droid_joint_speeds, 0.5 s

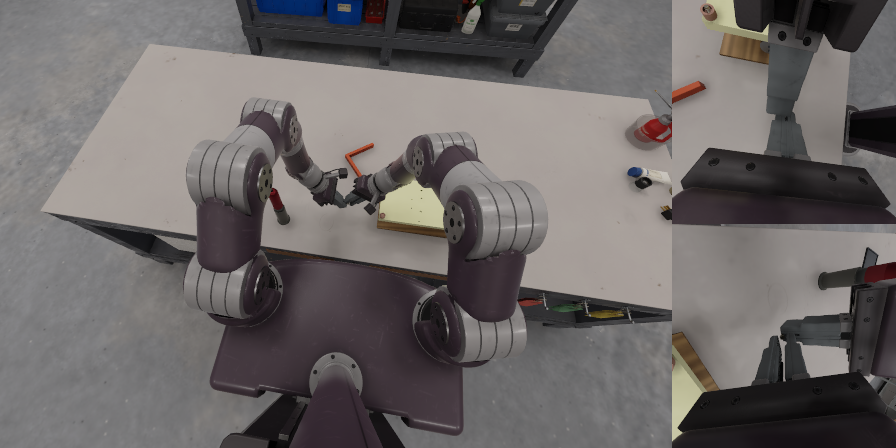R joints -14 45 59 54 71 35 -51, 443 32 127, -1 56 -83, 0 83 56, 10. L joints -1 50 49 67 71 36 24, 433 59 111, 0 -56 -83, -100 0 1, 2. Torso joints 848. Base. Camera 2 10 940, 39 6 -92, 16 -99 0

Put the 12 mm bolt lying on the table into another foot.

[0.00, 0.00, 0.00, 0.00, 0.00, 0.00, 0.01, 1.00, 0.00, 0.00, 0.00, 0.00, 0.00, 0.00, 0.00, 1.00, 0.000, 0.000, 0.000, 0.000]
